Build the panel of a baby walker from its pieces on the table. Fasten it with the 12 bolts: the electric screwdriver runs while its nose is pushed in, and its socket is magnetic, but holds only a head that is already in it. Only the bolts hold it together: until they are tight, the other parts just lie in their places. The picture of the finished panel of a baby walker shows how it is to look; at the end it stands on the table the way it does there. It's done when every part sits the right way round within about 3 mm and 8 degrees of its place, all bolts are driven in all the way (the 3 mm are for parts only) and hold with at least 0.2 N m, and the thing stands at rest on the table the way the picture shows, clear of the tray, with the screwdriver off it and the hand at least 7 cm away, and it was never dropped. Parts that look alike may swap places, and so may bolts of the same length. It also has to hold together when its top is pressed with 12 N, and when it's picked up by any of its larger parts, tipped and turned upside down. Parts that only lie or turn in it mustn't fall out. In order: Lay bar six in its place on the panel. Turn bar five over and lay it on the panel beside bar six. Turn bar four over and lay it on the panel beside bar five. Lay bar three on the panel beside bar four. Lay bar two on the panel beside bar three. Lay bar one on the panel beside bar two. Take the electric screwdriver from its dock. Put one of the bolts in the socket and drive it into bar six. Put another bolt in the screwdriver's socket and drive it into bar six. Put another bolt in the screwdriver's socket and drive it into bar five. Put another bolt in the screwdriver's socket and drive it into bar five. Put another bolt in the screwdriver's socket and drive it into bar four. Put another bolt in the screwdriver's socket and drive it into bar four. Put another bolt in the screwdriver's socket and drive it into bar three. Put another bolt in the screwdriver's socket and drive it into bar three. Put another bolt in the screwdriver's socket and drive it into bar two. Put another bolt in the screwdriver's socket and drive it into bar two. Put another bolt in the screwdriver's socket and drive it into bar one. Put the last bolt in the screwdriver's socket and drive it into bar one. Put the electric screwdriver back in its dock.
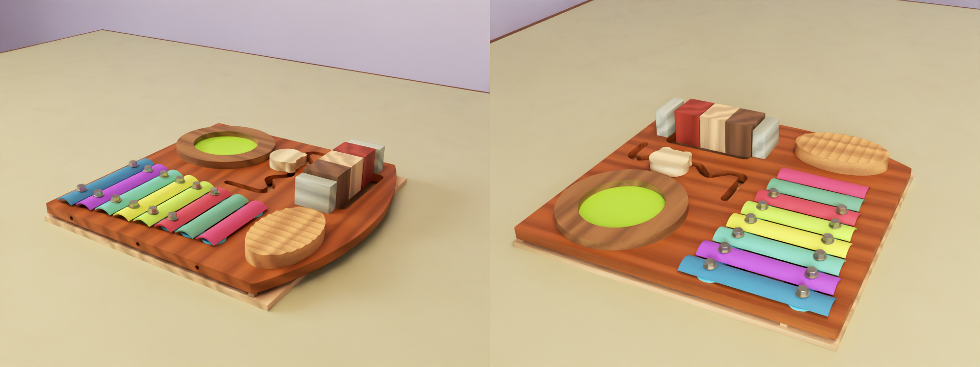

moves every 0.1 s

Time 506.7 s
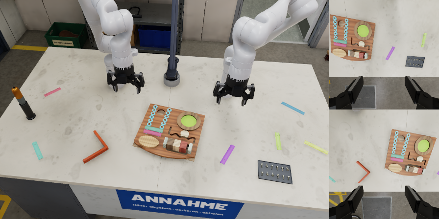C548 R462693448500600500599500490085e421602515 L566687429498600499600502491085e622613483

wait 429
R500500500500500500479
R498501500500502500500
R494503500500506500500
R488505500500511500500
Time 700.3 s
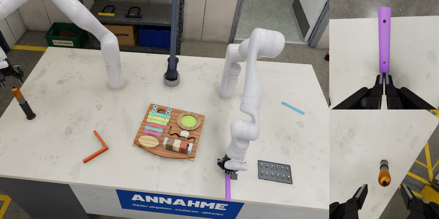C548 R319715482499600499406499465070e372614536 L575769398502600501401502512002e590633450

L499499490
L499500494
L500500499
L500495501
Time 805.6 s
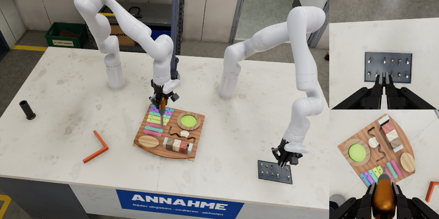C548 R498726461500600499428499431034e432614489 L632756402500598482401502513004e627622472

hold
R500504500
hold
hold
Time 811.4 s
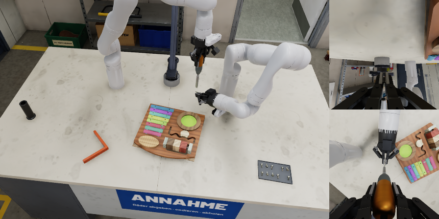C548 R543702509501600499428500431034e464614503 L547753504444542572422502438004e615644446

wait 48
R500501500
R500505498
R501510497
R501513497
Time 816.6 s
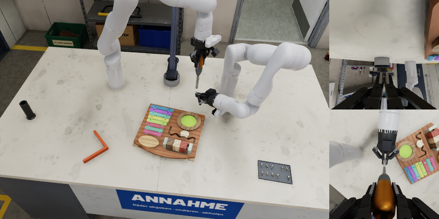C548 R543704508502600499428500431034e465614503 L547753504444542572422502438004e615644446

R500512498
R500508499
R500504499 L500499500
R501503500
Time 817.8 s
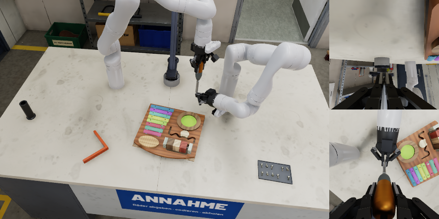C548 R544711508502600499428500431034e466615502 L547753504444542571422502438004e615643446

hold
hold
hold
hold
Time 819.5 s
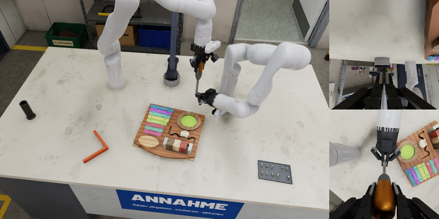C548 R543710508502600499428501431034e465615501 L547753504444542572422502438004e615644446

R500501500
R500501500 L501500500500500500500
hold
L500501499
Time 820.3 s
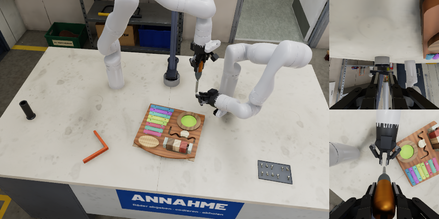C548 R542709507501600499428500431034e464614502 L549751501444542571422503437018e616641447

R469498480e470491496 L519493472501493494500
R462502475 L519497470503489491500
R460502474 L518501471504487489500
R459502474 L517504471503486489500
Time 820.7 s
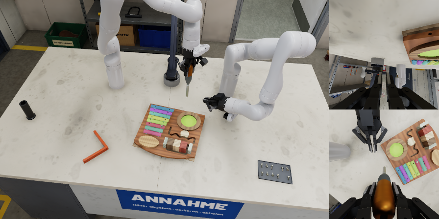C548 R528709498502600499428501431034e450610501 L557750489439547564433514427008e618635453

R459503474 L517503472503486489500
R459502474 L517503472503486488500
R459502474 L517503472503486488500e500488511
R459502473e471496504 L516503472503486488500
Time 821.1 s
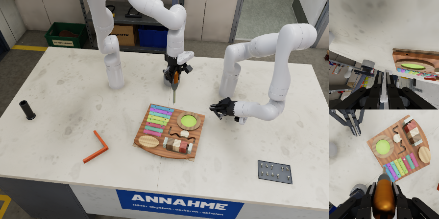C548 R511710486502600499428501431034e437606504 L565751478436555553453527416008e619630458

R459503474 L517502472503486488500
R460502475 L517502472503486488500
R460503475 L517503473503486488500
R459502475 L517503473502486488500
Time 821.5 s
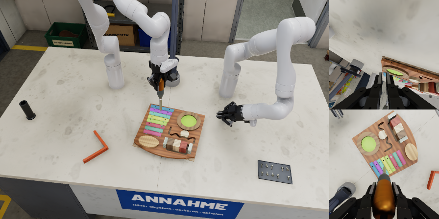C548 R494712475502600499428501431034e426605506 L572752466436564543477537410008e616626461

R462506477 L517502472502486488500
R469513480 L518502471503486488500
R479518486 L517503473503486488500
R490517493 L517503473503486488500
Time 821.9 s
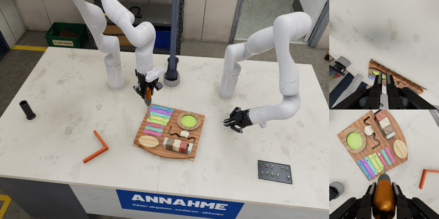C548 R480717467502600499428501431034e419605506 L580752455440573533504543410008e612624463

R498512499 L517502472502486488500
L518502471503486488500
L518502472503486488500
R500499500 L517503473503486488500
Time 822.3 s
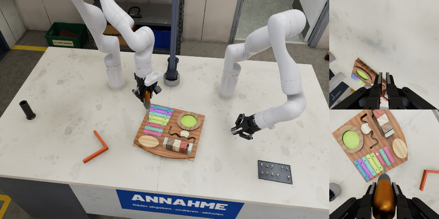C548 R480720467501600499428500431034e420606505 L587753443448582524530544415008e607622463

R500499500 L517502473502486488500
L518502472502487488500
L519502473503486488500
L517503473503486488500
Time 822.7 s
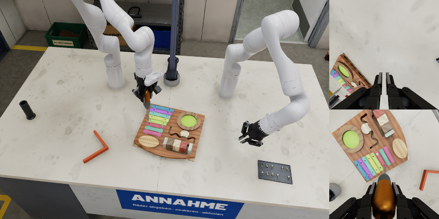C548 R480721467501600499428500431034e420606505 L595754431458589518554540426008e601623462

L517503473503486488500
L518503473503486488500
L518503473503486488500
L517503473502487488500
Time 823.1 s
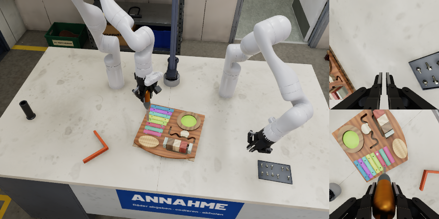C548 R480720467501600499428500431034e420606505 L602755420471594515574532441008e594626457

L518503473502487488500
L519502472503486488500
L518502473503486488500
L517502473503486488500
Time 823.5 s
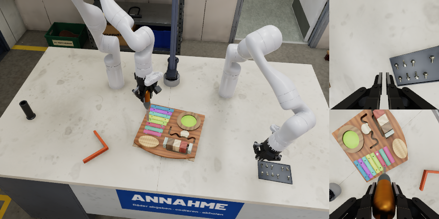C548 R480720467501600499428500431034e420606505 L610756408485598515589520459008e587633451

L518503473503486488500
L518503473503486488500
L515502476502488489500
L511501483501491492500
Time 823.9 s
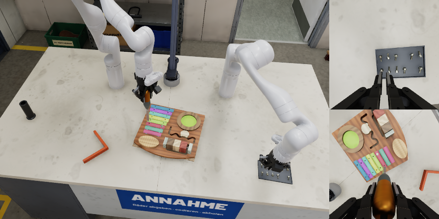C548 R480720467501600499428500431034e420606505 L617756397498598517597506478008e582643444

L507501490501495495500
hold
hold
L500500500
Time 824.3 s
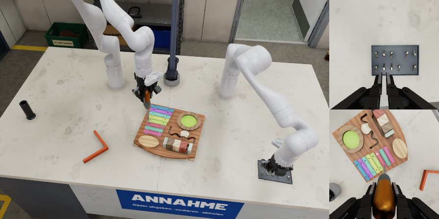C548 R480720467501600499428500431034e420606505 L618757395502598518598502483008e581646441

hold
hold
hold
hold
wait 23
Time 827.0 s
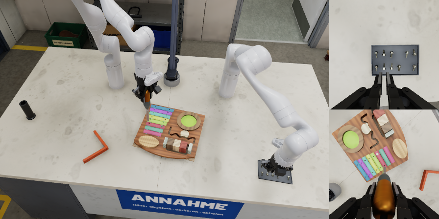C548 R480720467501600499428500431034e420606505 L618756395502598518598502483008e581646442

hold
hold
hold
hold
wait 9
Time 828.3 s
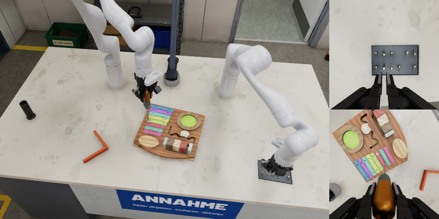C548 R480720467501600499428500431034e420606505 L618756395502598518598502483008e581646442

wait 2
L500501500
R502501499 L501504502
R503503498 L501507506500501500500
R503504498 L502513510500503500500
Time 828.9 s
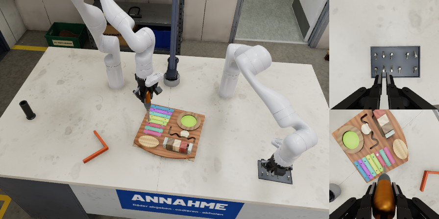C548 R480722466501600499428500431034e420606504 L619759396502598518598502482008e581646442

R501503498 L502516512500504500500
R500502500 L502517511500503500500
R500501500 L501516507500502500500
R500501500 L501512503
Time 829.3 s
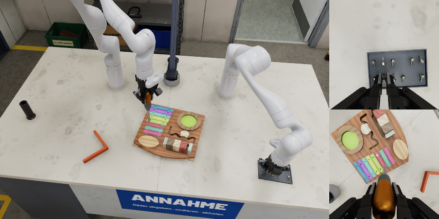C548 R481723466501600499428500431034e420607502 L619766400502598518597502477008e581646441

L501510502
R500501500 L500506500
R500502500 L499505500500500500492
R500503500e498503495
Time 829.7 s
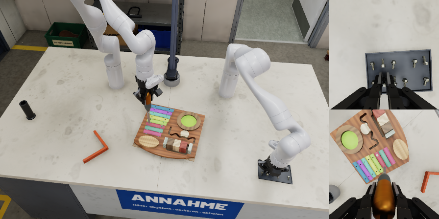C548 R481724466501600499428500431034e421607502 L620768400502598518597502477008e581648440

R500503500
R500503500 L500496500
R500502500 L500490500
R500501500 L501480499
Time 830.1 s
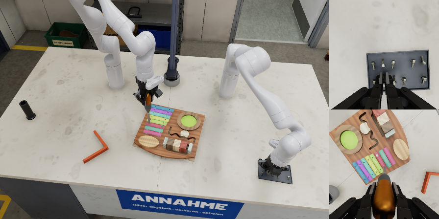C548 R481725466501600499428500431034e420608500 L620766400502598518597502478004e580647441

L500474499
L500476499
L500483500
L500491500
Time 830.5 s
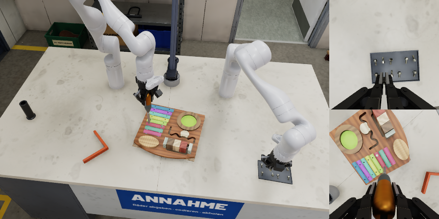C548 R481725466501600499428500431034e420608500 L620757400502598518597502478004e580642444

hold
L500500500
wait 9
R500502500
R500504500
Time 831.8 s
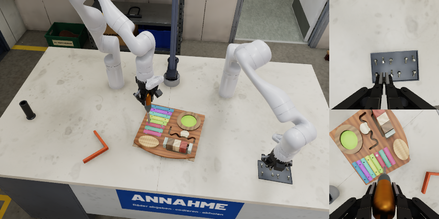C548 R481725466501600499428500431034e420608500 L620756400502598518597502477004e580642444

R500506500
hold
hold
hold
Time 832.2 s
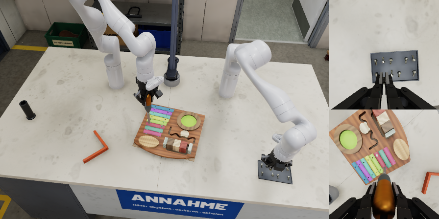C548 R481726466501600499428500431034e420608500 L620756400502598518597502477004e580642444

R499503500
R499504500
hold
hold
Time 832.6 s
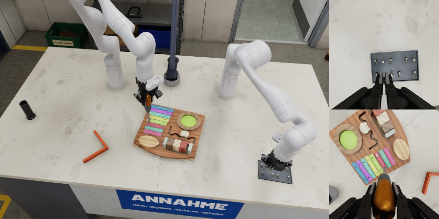C548 R481726466501600499428500431034e420608500 L620756400502598518597502477004e580642444

hold
R499504500
hold
hold
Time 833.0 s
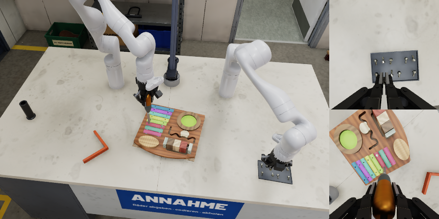C548 R481726466501600499428500431034e420608500 L620756400502598518597502477004e580642444

hold
hold
R500504500
hold
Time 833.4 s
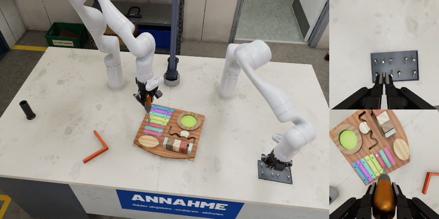C548 R481726466501600499428501431034e420608500 L620756400502598518597502477004e580642444

hold
R499504500
hold
hold
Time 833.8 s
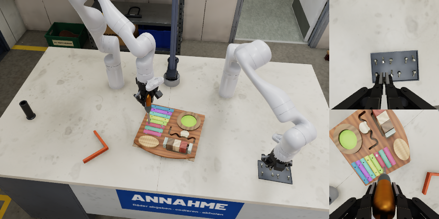C548 R481727466501600499428500431034e420608499 L620756400502598518597502477004e580642444

L498500502500501500500
R500504500 L496500506499503502500
L491499511498506505500
L488498518498509508500
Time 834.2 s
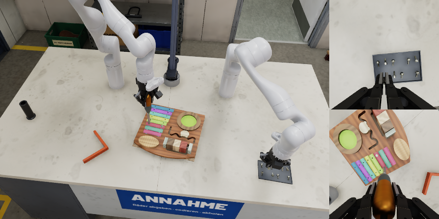C548 R481727466501600499428500431034e421608499 L618756403500599517596505473004e581639446

L484499523498512511500
R499504500 L482499525498513512500
L482498526498513512500
L481498525497514512500e520481517
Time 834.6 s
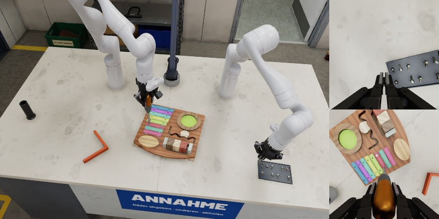C548 R481727466501600499428500431034e420608499 L612756411488598515589517458004e586631453

L482499526497514512500
L482499526498513512500
L482499526498513511500
L482498527498514512500
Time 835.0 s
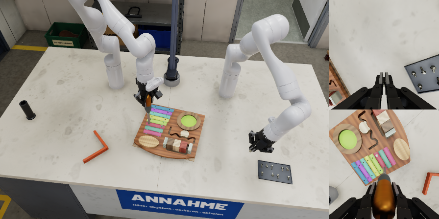C548 R481727466502600499428500431034e420608499 L603756424474595515573530438004e594624459

L481498527498514512500
L482499526497513512500
L481499526498513512500
L482498526498513512500
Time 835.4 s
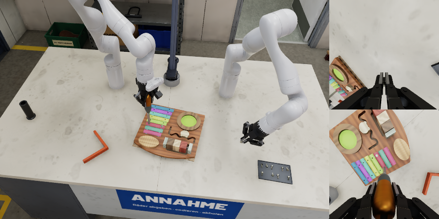C548 R481727466502600499428500431034e420608499 L596756434462591518555537425004e601622463

L481498525498514512500
L482499526498514512500
R499501500 L482499526498513512500
R499496500 L482499527497513512500
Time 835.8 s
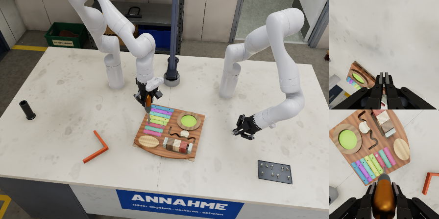C548 R481727466502600499428500431034e420608499 L588755446450583524529542414004e607622464

R499487500 L482499527497513512500
R500478500 L482499527498513512500
R503466501 L483498526498514512500
R507462504 L483498527498514512500
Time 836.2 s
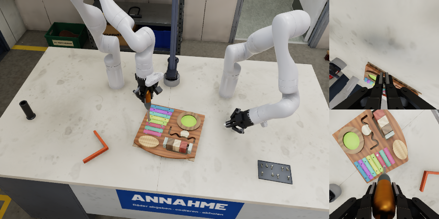C548 R481719466502600499428500431034e420606504 L580755457442575532504541409004e612623464

R515463510 L483499526498513511500
R527473517 L482499526498513512500
R537484524 L482498526498514512500
R540491527 L483498527498514512500
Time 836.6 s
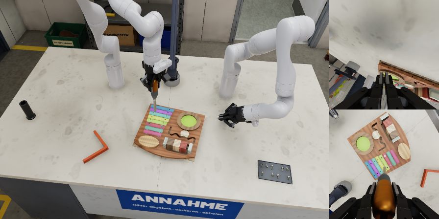C548 R491707473501600499428500431034e424604508 L572754468437566542478537410004e617627461

R540494527 L483498526497513511500
R540496527e522505489 L483499527498513512500
R540496527 L482498527498514512500
R541496527 L482498527498514512500
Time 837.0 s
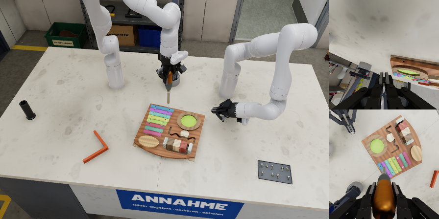C548 R508706484501600499427500431034e434606505 L565754479436556552455528415004e619632457

R541495528 L483498526497513511500e505513490
R540495527 L484499526497513511500
R540495527 L484499526497514511500
R540495527 L483498526498514512500
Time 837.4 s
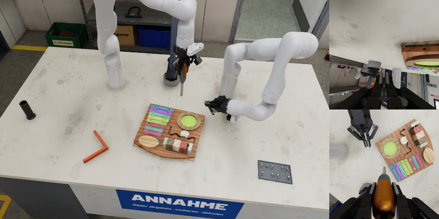C548 R525704496501600499428500431034e447609502 L558753490439548563435515425004e620637452

R539496526 L482498528498513511500
R536496524 L480499529498511510500
R530496521 L481499526498508507500
R521497515 L486499519
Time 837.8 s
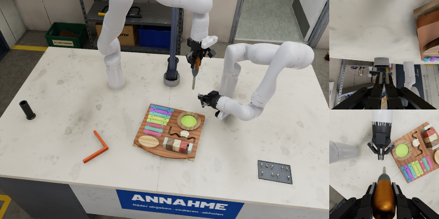C548 R540702506501600499428500431034e461613503 L549753501444541571422503437004e617644446

R512498509 L491499511
L496500504500500500500
hold
hold
